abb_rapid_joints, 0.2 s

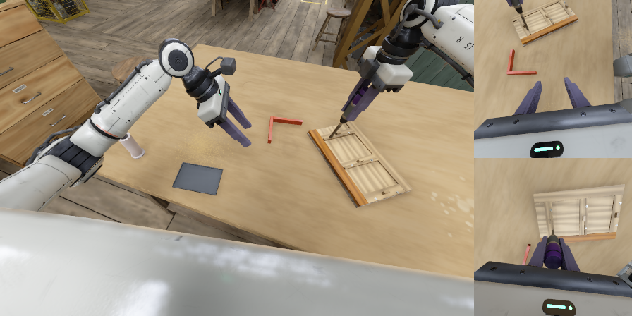R joints 85 32 -76 56 -99 97 103, 604 -286 148, 0 2 -100, -99 -17 0, 29. L joints 51 28 -43 100 76 -88 149, 479 31 136, 5 -57 -82, -100 -8 0, 60. Torso joints 324. Base. Camera 139 10 520, 54 8 -84, 14 -99 0
T_ROB_R: MoveAbsJ [85.2,32.2,-75.8,56.1,-98.6,96.8,103.2], vmax, fine, tool0;
T_ROB_R: g_MoveTo 29.4;
T_ROB_L: MoveAbsJ [50.9,27.8,-43.3,100.0,76.2,-87.7,148.7], vmax, fine, tool0;
T_ROB_L: g_MoveTo 59.9;
Set_torso [323.7];
Set_base [0.0,0.0,0.0];

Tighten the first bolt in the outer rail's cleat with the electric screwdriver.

T_ROB_R: MoveAbsJ [83.2,36.0,-72.3,53.8,-94.1,94.6,97.3], vmax, fine, tool0;
T_ROB_R: g_MoveTo 0.0;
T_ROB_L: MoveAbsJ [50.9,27.7,-43.3,99.9,76.2,-87.6,148.6], vmax, fine, tool0;
